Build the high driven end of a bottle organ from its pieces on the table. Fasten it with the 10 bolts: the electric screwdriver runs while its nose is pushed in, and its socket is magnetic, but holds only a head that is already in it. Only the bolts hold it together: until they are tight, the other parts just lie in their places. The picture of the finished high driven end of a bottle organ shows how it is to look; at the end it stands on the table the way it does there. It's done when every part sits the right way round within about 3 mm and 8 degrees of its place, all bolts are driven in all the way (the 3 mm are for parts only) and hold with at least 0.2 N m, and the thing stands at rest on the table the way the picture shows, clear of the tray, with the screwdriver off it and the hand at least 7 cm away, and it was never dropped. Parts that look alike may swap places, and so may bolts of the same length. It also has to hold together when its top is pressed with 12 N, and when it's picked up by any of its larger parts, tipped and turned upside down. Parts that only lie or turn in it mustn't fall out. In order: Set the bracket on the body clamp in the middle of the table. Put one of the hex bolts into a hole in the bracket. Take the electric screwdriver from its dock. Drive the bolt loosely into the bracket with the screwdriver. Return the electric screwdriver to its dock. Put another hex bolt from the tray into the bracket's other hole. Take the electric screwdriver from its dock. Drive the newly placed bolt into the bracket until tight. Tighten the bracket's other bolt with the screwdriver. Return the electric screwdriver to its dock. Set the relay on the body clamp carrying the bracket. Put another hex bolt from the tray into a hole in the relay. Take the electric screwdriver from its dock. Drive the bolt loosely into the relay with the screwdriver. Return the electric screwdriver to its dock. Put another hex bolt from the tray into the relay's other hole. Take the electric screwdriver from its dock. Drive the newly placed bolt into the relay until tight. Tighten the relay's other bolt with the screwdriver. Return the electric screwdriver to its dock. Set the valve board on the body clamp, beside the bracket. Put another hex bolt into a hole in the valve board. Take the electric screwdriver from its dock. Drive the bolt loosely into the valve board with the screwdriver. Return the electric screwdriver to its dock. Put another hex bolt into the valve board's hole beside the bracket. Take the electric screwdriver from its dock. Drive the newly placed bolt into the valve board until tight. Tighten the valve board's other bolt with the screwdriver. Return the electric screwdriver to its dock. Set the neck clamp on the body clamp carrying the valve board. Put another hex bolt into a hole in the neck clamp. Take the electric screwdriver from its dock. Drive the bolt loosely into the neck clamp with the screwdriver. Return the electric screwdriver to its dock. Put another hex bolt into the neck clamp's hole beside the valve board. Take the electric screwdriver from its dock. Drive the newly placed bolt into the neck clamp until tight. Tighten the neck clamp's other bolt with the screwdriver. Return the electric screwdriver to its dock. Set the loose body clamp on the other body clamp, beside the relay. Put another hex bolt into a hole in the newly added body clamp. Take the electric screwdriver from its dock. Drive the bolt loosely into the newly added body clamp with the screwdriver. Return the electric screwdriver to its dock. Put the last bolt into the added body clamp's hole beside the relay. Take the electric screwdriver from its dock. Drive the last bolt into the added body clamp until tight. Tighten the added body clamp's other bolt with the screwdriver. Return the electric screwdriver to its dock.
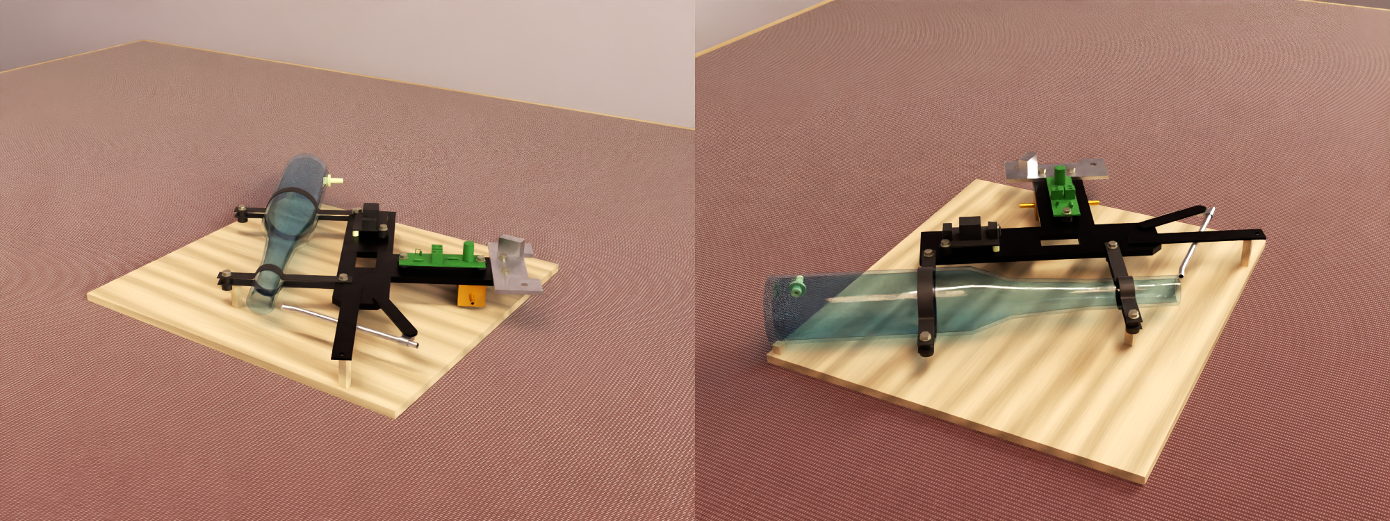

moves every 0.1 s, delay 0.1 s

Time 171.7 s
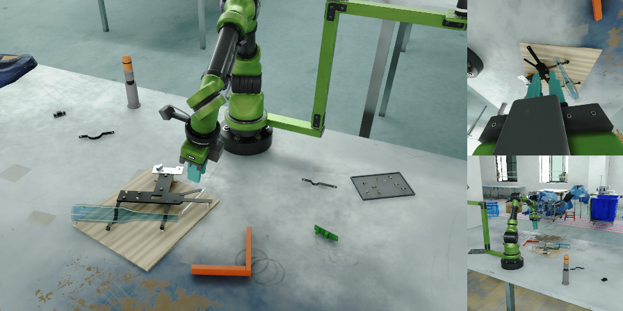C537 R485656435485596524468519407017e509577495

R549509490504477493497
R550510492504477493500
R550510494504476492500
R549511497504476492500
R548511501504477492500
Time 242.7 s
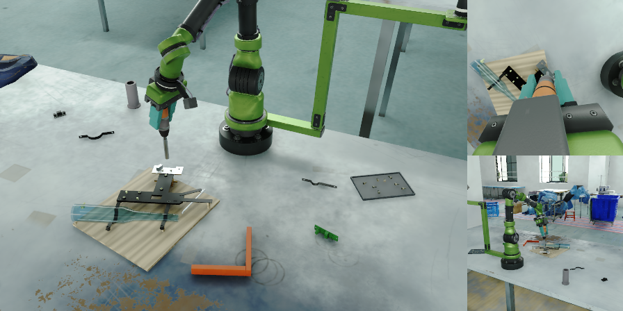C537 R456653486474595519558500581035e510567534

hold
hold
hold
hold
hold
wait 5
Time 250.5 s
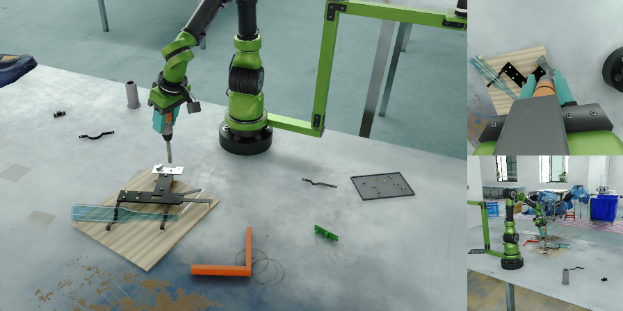C537 R458654484474595519559500581035e510567533

R499511501
R500508500
R500505500
R500502500
R500501500
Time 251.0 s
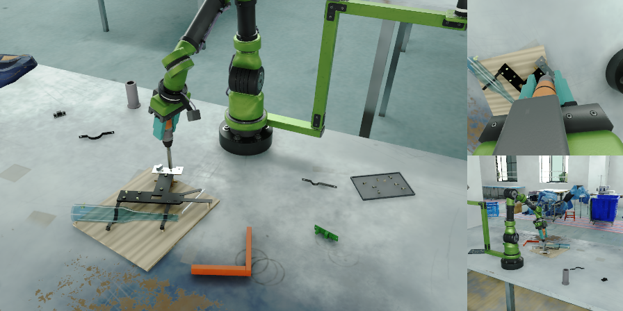C537 R457659484474595519559500581035e509567530

hold
hold
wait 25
R501498500
hold
hold
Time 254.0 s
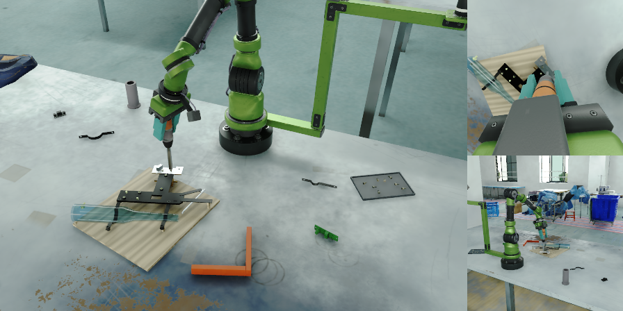C537 R457659484474595519559500581035e509567530

R500500500
hold
R500500500
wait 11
R500501500
R500502500
R500502500
R500501500
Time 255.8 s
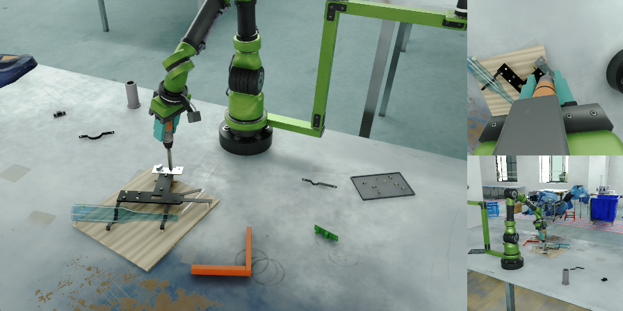C537 R457660484474595519559500581035e509567530

hold
R500500500
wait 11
R500501500
R500502500
R500503500
R500504500
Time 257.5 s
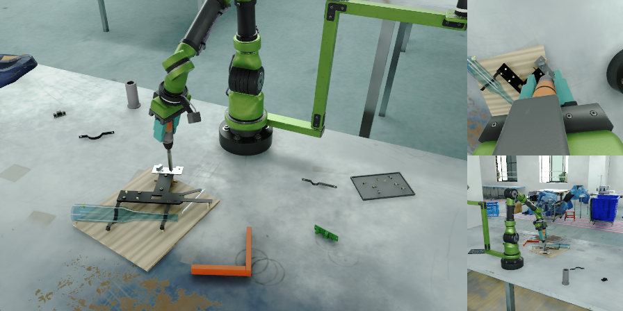C537 R457661484474595519559500581035e509567530

R500505500
R500505500
hold
hold
R501504501
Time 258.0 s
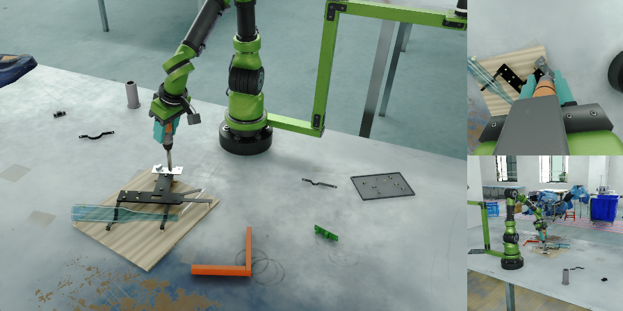C537 R457662484474595519559500581035e508567529

R501504501
hold
hold
R500504501
hold
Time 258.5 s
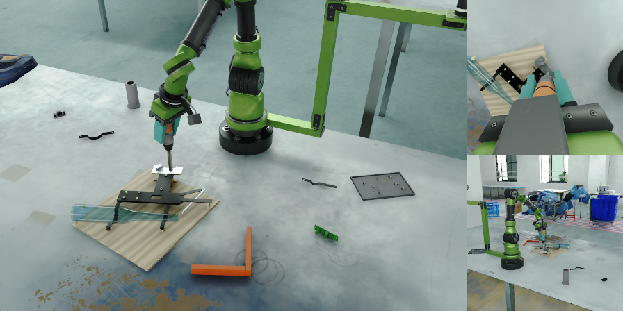C537 R457662484474595519559500581035e508567529

hold
R500504500
hold
hold
R500504501
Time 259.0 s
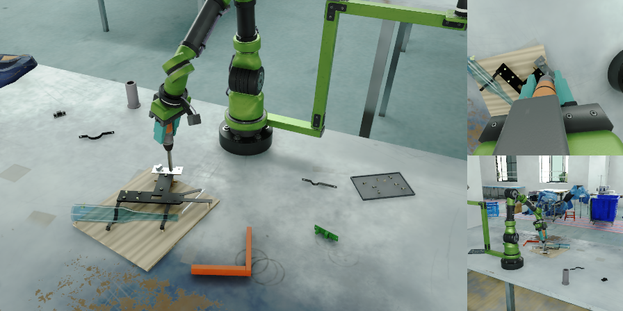C537 R457662484474595519559499581035e508567529

hold
R500504501500500500500
hold
hold
hold
